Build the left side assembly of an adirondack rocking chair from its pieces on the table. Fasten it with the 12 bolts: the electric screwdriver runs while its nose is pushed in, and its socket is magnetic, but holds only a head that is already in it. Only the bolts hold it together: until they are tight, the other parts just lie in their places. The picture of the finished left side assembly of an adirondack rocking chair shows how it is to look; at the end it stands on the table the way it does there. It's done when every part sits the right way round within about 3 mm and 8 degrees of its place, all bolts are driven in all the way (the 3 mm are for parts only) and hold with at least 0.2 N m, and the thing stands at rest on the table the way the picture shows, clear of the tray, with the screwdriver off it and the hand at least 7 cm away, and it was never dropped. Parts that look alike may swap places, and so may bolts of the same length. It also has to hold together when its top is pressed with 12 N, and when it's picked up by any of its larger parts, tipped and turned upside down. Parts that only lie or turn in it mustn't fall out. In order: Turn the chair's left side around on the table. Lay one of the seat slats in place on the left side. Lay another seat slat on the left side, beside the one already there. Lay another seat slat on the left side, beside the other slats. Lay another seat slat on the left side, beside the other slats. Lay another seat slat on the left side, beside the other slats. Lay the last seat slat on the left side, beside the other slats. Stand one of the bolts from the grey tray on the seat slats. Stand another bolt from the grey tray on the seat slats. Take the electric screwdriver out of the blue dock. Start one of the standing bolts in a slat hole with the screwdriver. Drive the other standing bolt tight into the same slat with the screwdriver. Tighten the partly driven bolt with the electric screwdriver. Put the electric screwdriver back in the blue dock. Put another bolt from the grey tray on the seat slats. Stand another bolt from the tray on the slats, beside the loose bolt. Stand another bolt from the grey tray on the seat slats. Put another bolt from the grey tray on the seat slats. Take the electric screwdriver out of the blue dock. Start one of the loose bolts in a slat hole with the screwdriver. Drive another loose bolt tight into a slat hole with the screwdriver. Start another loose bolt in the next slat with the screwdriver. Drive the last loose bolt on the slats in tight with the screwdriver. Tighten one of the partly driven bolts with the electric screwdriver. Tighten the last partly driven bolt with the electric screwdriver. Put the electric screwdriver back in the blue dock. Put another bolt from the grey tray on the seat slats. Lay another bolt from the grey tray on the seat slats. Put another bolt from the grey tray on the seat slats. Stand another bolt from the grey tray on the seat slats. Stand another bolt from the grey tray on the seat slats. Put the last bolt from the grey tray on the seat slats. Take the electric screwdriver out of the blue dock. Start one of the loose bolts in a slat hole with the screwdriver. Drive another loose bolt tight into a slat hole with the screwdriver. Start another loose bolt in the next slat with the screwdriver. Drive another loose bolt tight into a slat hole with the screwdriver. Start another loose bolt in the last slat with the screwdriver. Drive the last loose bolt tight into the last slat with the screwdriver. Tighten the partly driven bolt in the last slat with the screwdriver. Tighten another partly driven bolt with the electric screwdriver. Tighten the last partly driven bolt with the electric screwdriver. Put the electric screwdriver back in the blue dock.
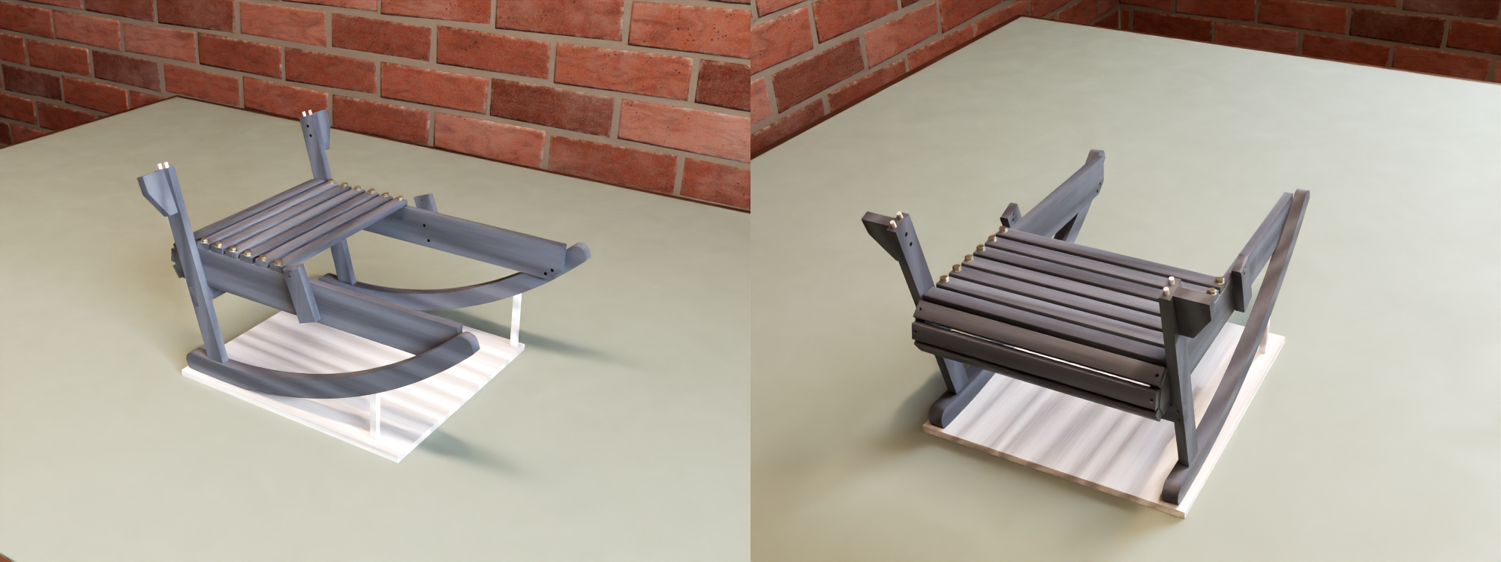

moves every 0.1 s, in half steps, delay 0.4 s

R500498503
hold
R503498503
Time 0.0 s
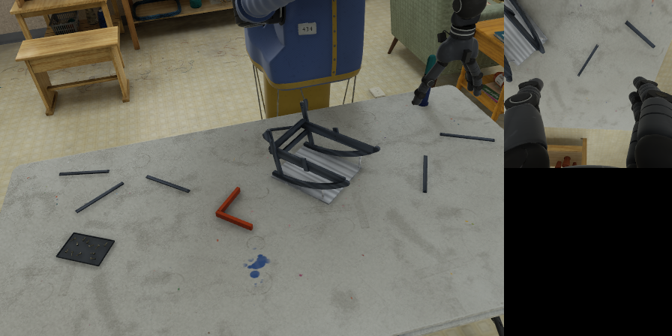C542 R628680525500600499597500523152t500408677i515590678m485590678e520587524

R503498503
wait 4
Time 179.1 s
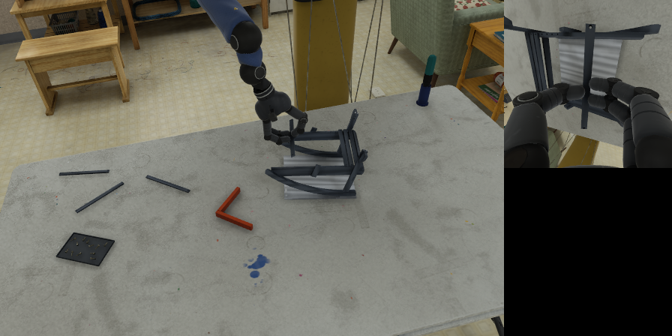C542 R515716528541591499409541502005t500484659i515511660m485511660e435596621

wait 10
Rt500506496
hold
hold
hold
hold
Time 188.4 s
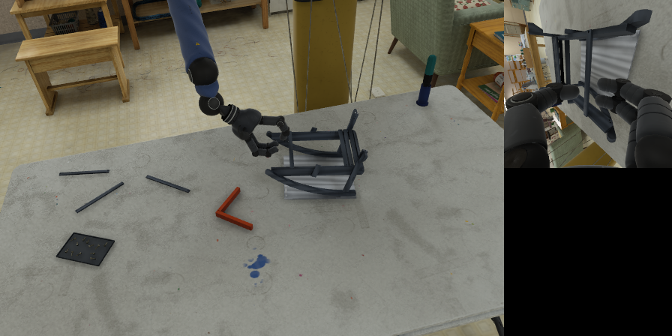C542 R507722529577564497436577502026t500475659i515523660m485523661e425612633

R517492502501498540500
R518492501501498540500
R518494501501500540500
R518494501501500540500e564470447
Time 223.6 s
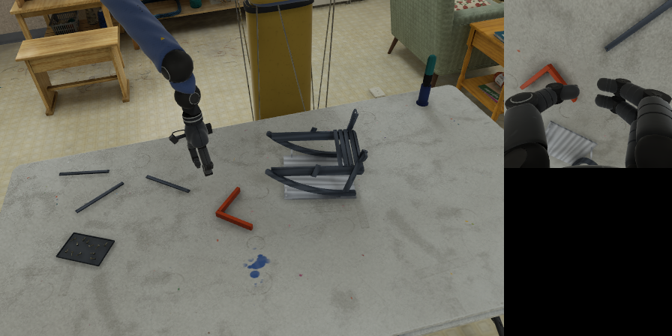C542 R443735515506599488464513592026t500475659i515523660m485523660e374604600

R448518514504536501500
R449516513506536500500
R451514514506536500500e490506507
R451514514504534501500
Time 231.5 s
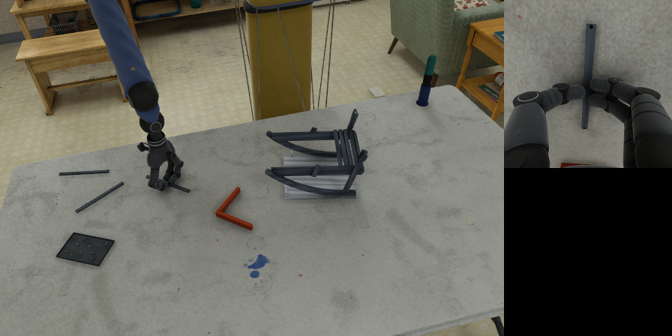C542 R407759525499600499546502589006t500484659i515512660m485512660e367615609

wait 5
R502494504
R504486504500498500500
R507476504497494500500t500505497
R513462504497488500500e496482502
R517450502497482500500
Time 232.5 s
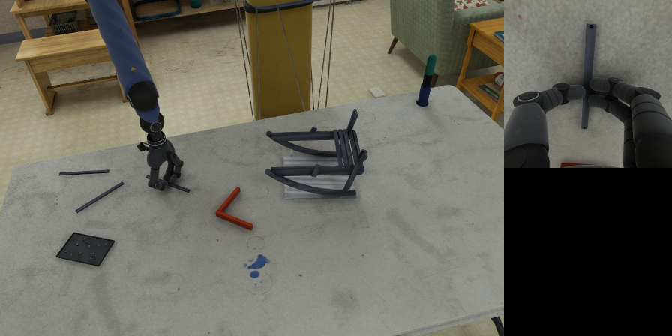C542 R407759525499600499546502589005t500484659i515512660m485512660e367615609

R523438502496476502500
R528428505493470502500
R531420505494466500500
R530418503494466500500
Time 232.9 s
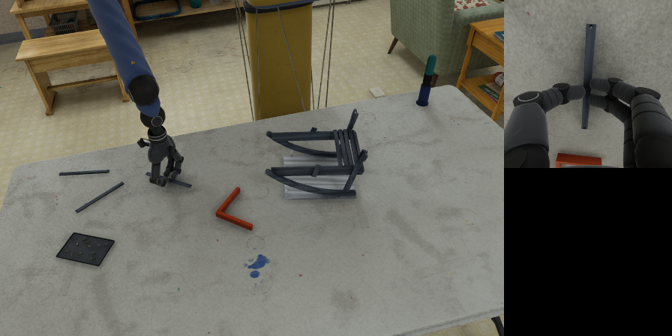C542 R408753525499600497540503592005t500484659i515512660m485512660e365613610

R533420503493464502500
R533422506493464502500e488470510
R537428505493464499500
R544440506493464499500
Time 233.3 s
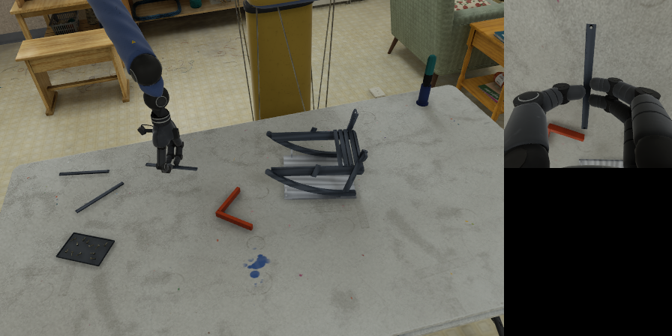C542 R414738526499600492517508598005t500484659i515512660m485512660e361606613

R555454506493464499500
R567466505494464497500
R574478506494464497500
R579488506494462497500e516498480
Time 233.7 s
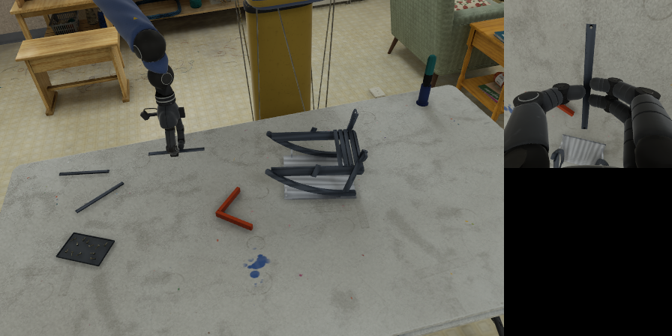C542 R422722526502599486490514598005t500484659i515512660m485512660e358600617

R582494506494464497500
R586494505493464496500
R586496505494464495500
R585498506494464495500
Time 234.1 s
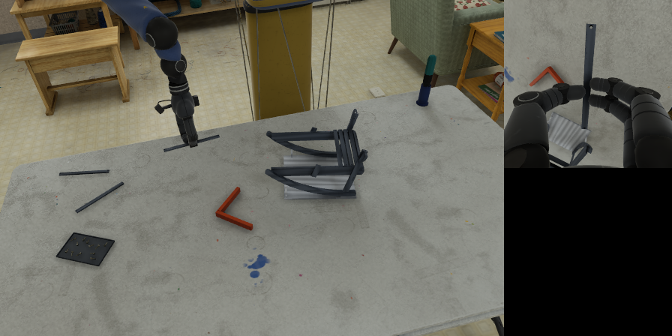C542 R437716527507598482463519591005t500484659i515512660m485512660e359598615

R584498508494464495500e523504475
R585496506494464492500
R586494505494462492500
R588496506496464493500
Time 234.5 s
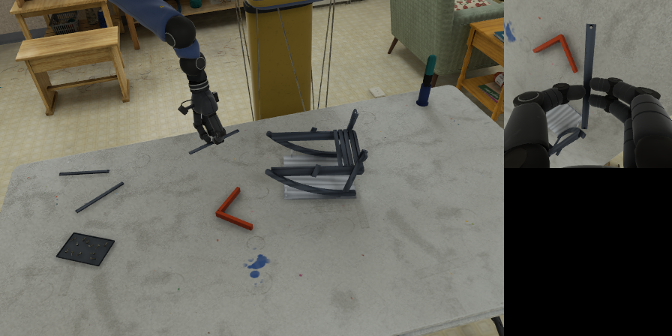C542 R453716527514597481443523579005t500484659i515512660m485512660e364599609

R588496506497464492500
R586498505497464492500e537506469
R586498505497464492500
R588500503496464493500
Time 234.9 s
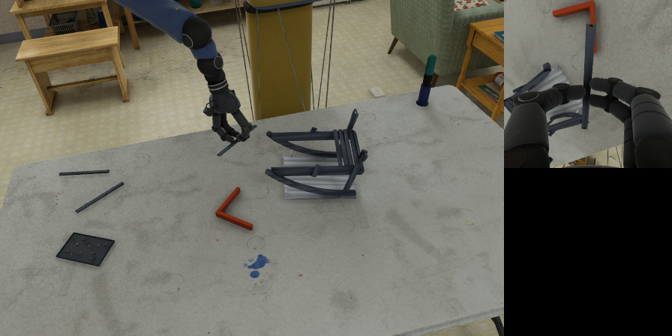C542 R474716527524596483423530556005t500484659i515512660m485512660e370600603

R584500505497464492500
R578494505497466492500
R567494505498470493500e540502472
R555496506498474493500
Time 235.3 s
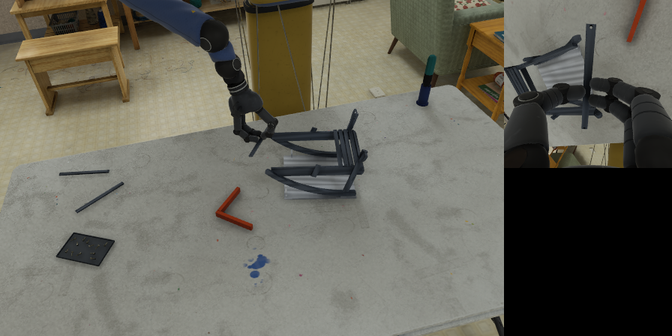C542 R491715528532594488413534536005t500484659i515512660m485512660e379601595

R541494503498482496500
R526494502500490497500
R514494502500494497500
hold
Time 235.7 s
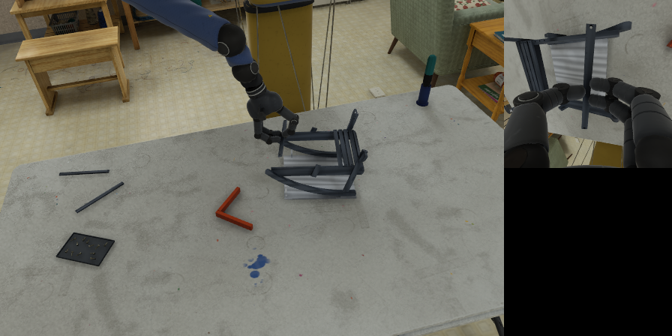C542 R508716528539592495409539512005t500484659i515512660m485512660e389602588

hold
hold
hold
hold
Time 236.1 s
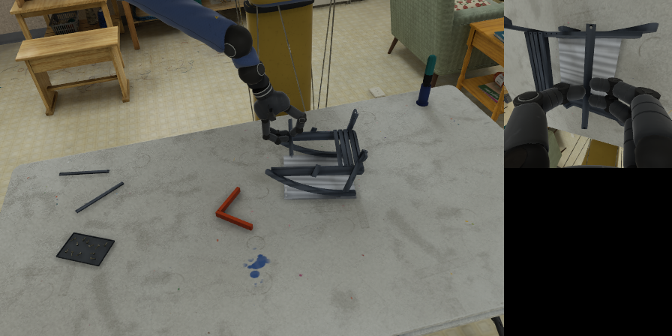C542 R515715528541591499409541502005t500484659i515512660m485512660e393602585

hold
hold
hold
hold
hold
R503498503
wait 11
Rm500496499
hold
hold
hold
Rm500496498
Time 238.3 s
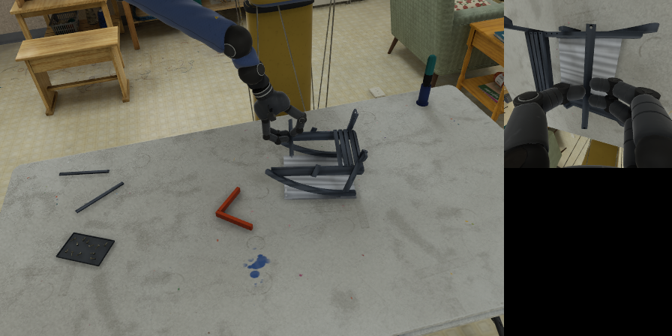C542 R515716528542591499409542502005t500484659i515512660m485512660e393603585

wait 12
Rt500505498
hold
hold
Rt500505497
hold
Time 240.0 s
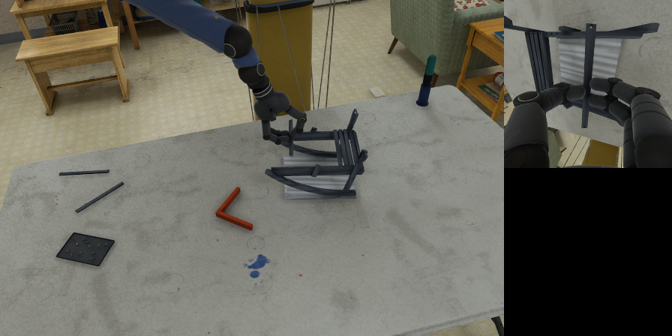C542 R515716528542591499409542502005t500484659i515512660m485512661e393603585

hold
Rm500496497
hold
hold
hold
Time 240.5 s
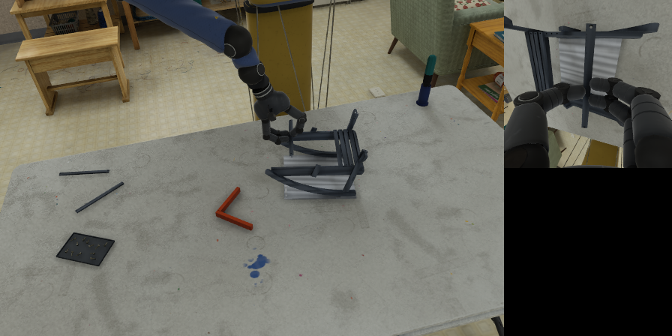C542 R515716528542591499409542502005t500484659i515512660m485512661e393603585

Rm500496498
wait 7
R500498503500500497500
R502500504500500492500
R502504504500500483500
R502508504499500475500
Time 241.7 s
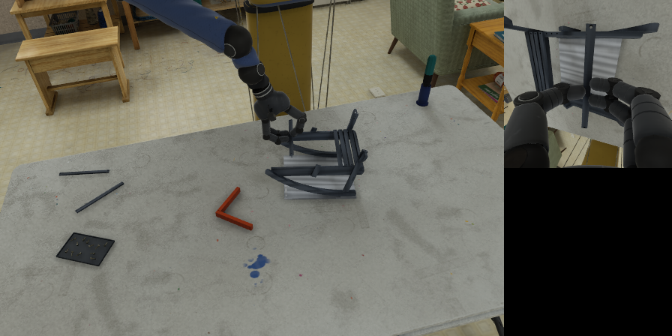C542 R515716528542591499409542502005t500484659i515512660m485512660e393603585

R500508503501500467500
R499510501500500462500
R499510501499500460500
R497512503499502460500
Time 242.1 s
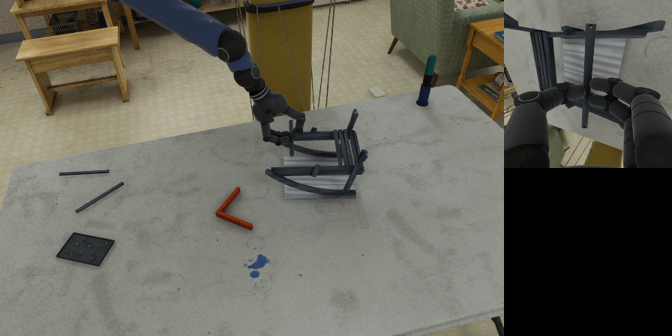C542 R515716528549587498413549502005t500484659i515512660m485512660e389605588

R499512501499502460500
R499512501499500458500
R499510501499500458500
R499512504499502460500
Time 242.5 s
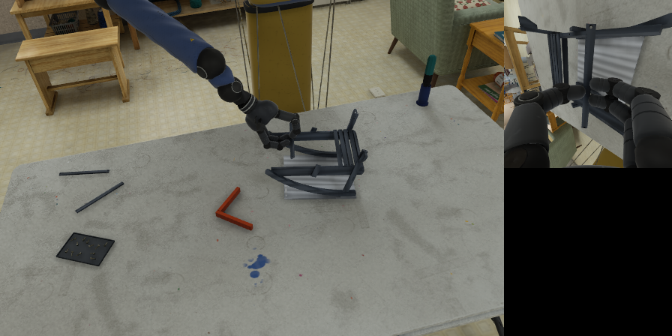C542 R515719528570571498429570502005t500484659i515512660m485512660e380614596

R500514503499502460500
R500516503499500458500
R500516503499500458500
R502518504499502460500
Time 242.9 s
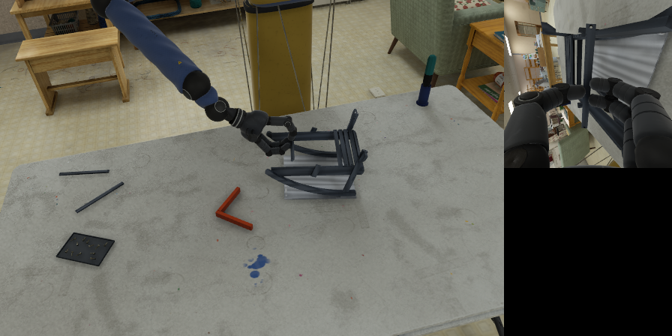C542 R515721528587548498452588502005t500484659i515512660m485512660e375624604

R502516504500502465500
R500514503499502469500
R500508503499502477500
R502506504500502486500
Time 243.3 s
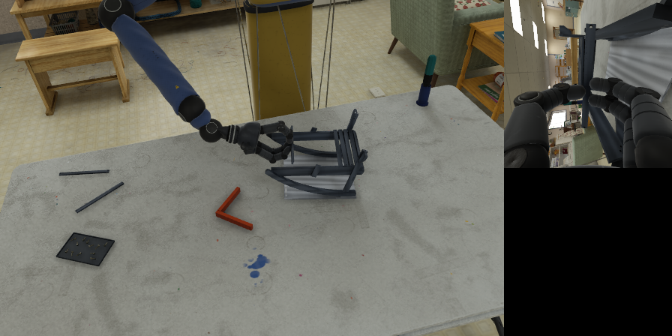C542 R515724528598521498479598501005t500484659i515512660m485512660e375638609

R503500503500500492500
hold
hold
hold
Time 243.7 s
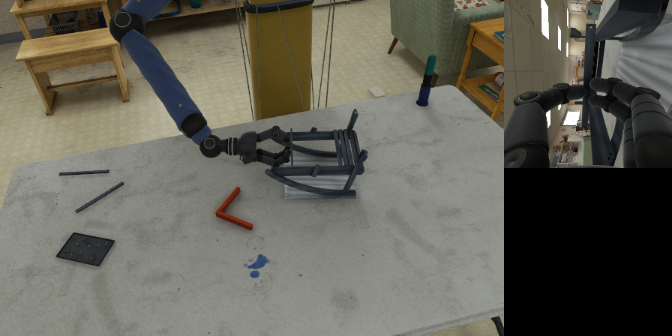C542 R515726528600503497497600500005t500484659i515512660m485512660e380652613

hold
hold
R503498503
R501502501
R501504501
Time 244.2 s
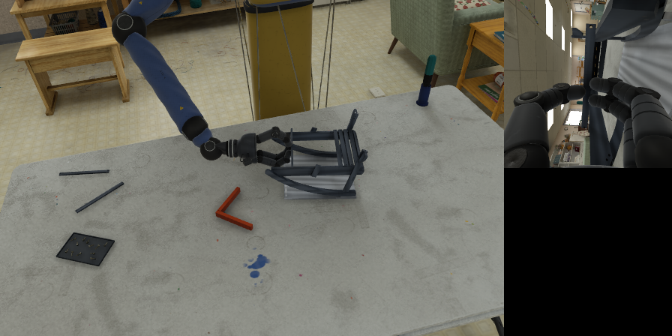C542 R515726528600500497500600500005t500484659i515512660m485512660e381655614

R502504504
R502502504
Ri500497499
hold
hold
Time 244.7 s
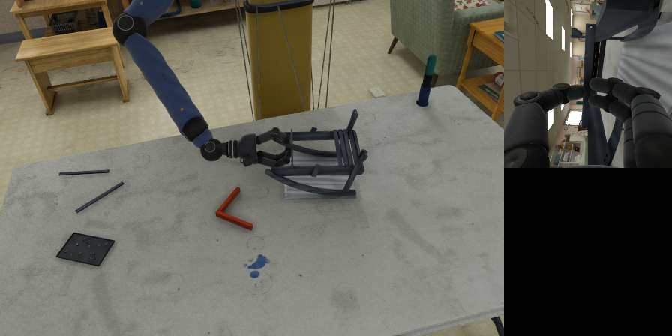C542 R515727528600500497500600500005t500484659i515512660m485512660e381655614

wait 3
Rt500505497i500498499m500498499
Rt500502499i500499500m500499500
R500502503t500499500i500501500m500501500
Rt500498500i500502500m500502500
R503502503500502500500
R503500503
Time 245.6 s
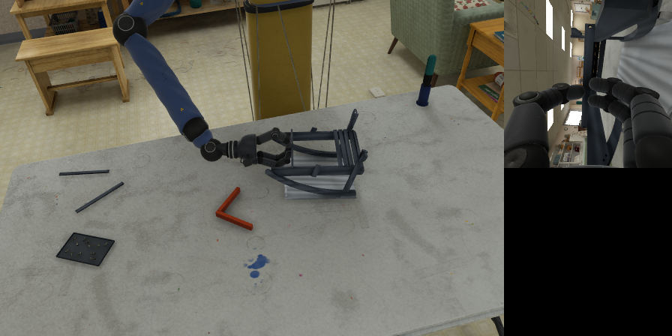C542 R515728528600500497500600500005t500483659i515511660m485511660e381655614

R500498503
R497498503t500502499
R496498502
R496496502
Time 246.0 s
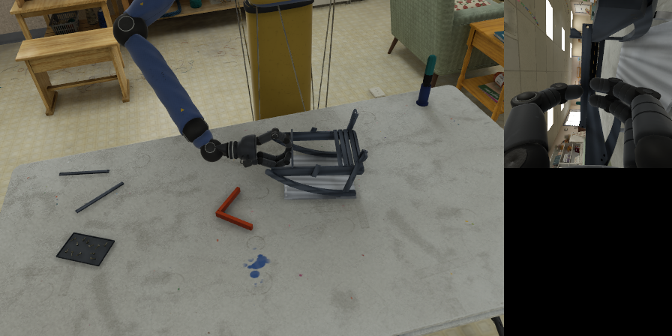C542 R515729528600500497500600500010t500480660i515512660m485512660e381656614

R496496502t500503499
R493498502
R490498502t500503499
R489496500
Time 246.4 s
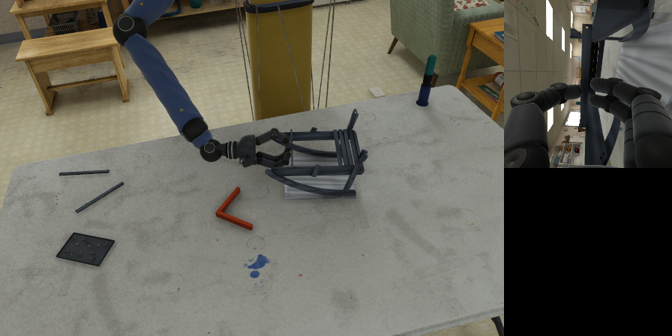C542 R514729528600500496500600500010t500480660i515513660m485513660e381656615

R487494502t500498499i500504500m500504500
R484490502499500504500t500491500i500511500m500511500
R480488503500500508500t500492500
R482482502500498517500
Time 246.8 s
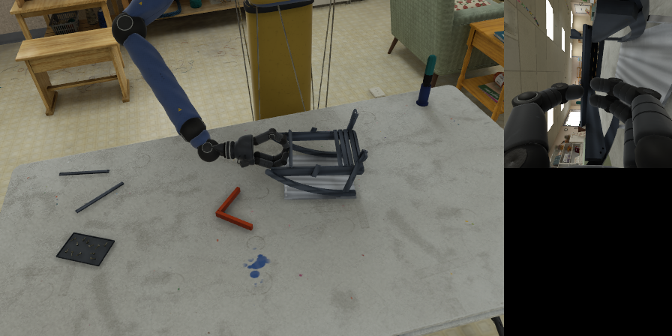C542 R512729528600500496500600500008t500483659i515513660m485513660e380655615

R483480503501498525500
R484474502499500533500
R489474503500500535500
R494476503500498538500
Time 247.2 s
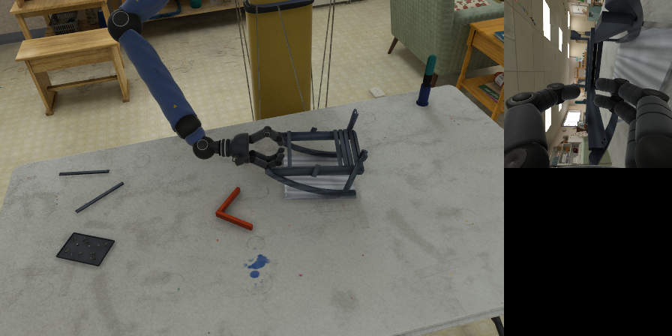C542 R508727528600504496496600501024t500476659i515522660m485522660e377652616

R500482503500498541500e495424470
R504486501500498541500
R510488501501498540500
R513490504501498540500
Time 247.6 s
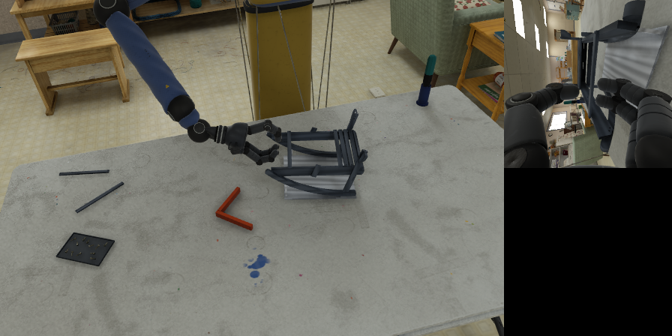C542 R505723528596527496473596501026t500475659i515524660m485524660e371636613

R513492504500498541500
R514492502500500541500
R517492502501500540500
R516490501501498540500
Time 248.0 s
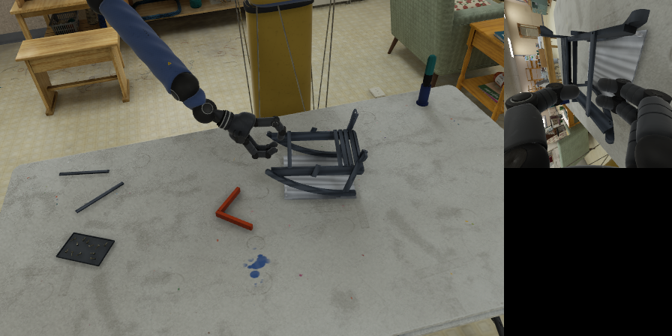C542 R506722528585553497447585502026t500475659i515524660m485524660e370622608

R516492501500498541500
R517492502500500541500
R517492502501500540500
R517492502501498540500e585460437
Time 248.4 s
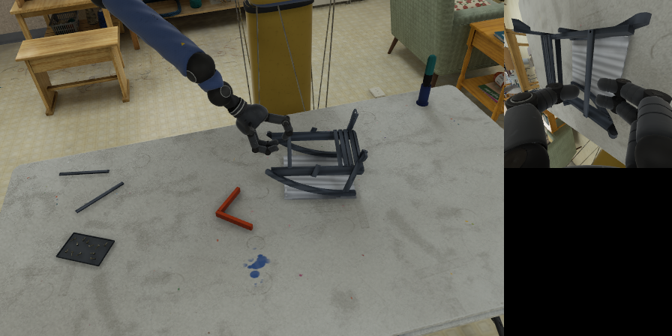C542 R508721528566575497425566502027t500475659i515524660m485524660e376614600

R517494502501498540500
R518494501500500541500
R518494501500500541500
R517496502501500537500
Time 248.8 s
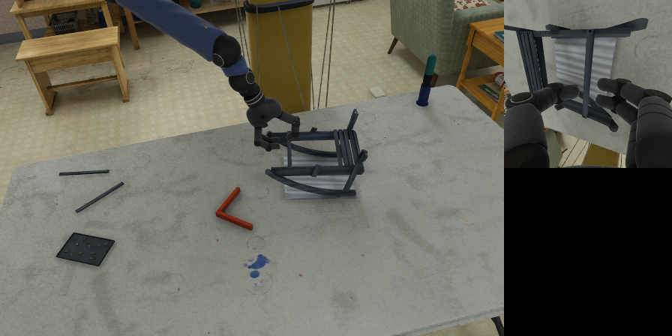C542 R510721528543590498410543502027t500475659i515524660m485524660e387606589

R516496504501500531500
R513496504499500524500
R510496504500500517500
hold
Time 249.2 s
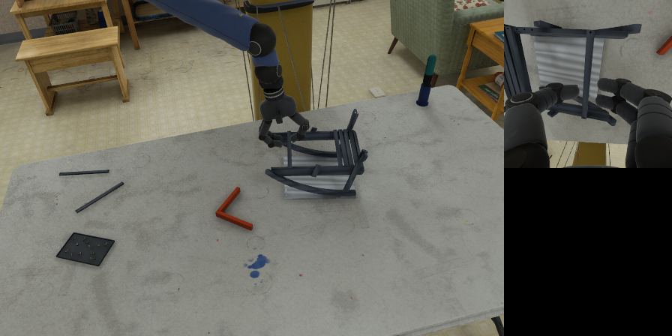C542 R512720528516599498401516502027t500475659i515524660m485524660e406598577

hold
hold
hold
hold
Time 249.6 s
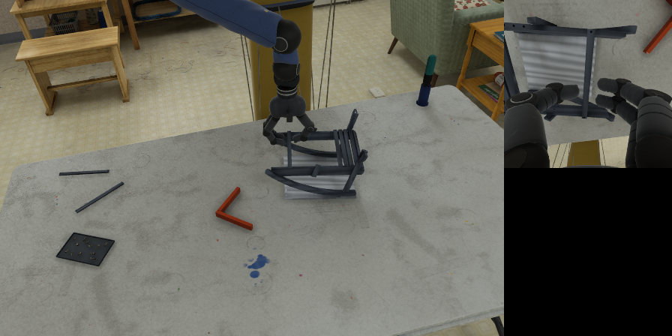C542 R514720528501600499400501502027t500475659i515524660m485524660e421595570

hold
hold
hold
hold
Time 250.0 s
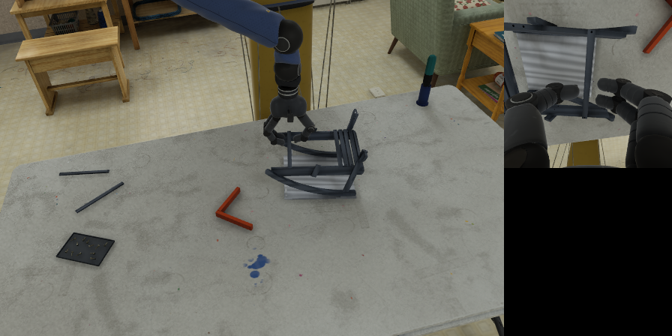C542 R514720528501600499400501502027t500475659i515524660m485524660e422595570

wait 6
R502500504
R502506504
R502512504500502500500
R502520504
R499524504
R500522503
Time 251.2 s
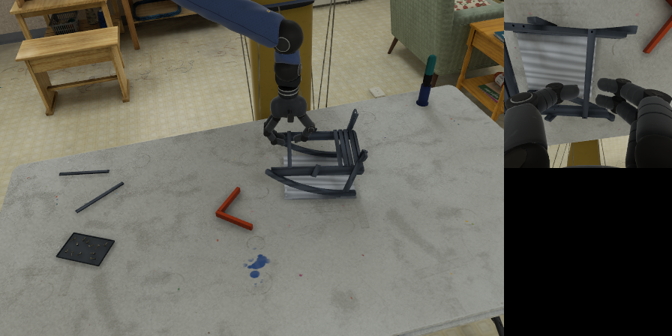C542 R514721528501600499400501502027t500475659i515524660m485524660e422595570

R501514501
R501508501
R501502501500502500500
hold
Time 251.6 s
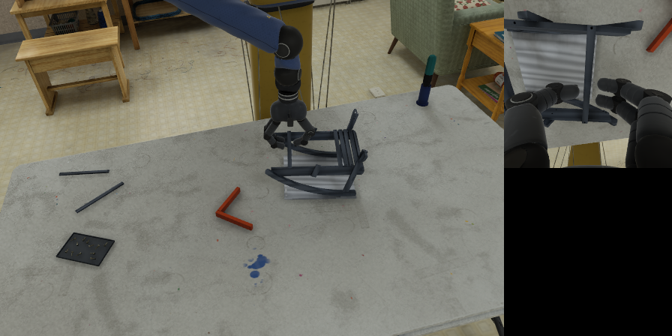C542 R514724529501600499400501503027t500475659i515524660m485524660e423598570

hold
Rt500504500i500498500m500497500
Rt500506500i500495500m500495500
Rt500506500m500495500
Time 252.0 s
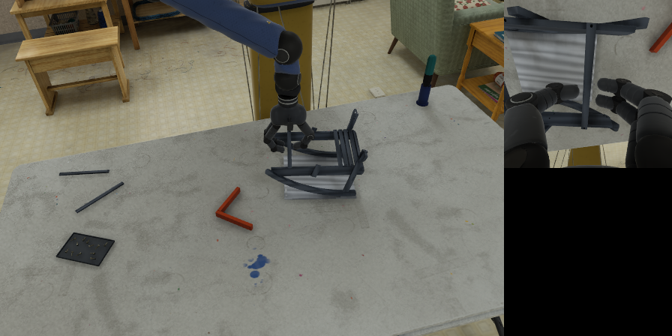C542 R513728528501600499400501504027t500475659i515524660m485524660e423600570

Ri500495500m500495500
Rt500503500i500495500m500495500
Rt500503500i500495500m500495500
Rt500503500i500495500m500495500
